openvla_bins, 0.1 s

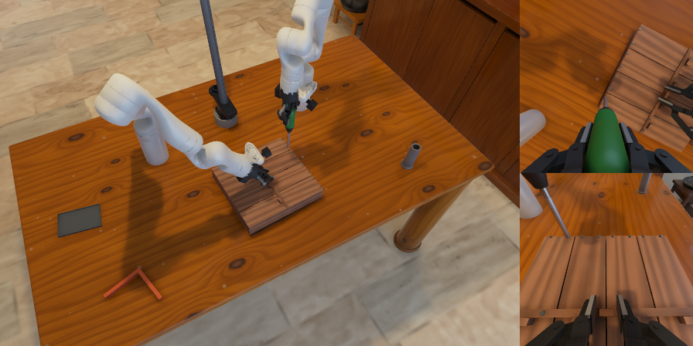R 23 4 1365, 55 18 81, 50 71 -50, 28. L 105 -201 1339, 2 58 82, -55 69 -47, 37. Camera 1966, 1 -58 -82

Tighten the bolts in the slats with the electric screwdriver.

128 128 128 128 128 128 83 128 129 130 128 128 128 0
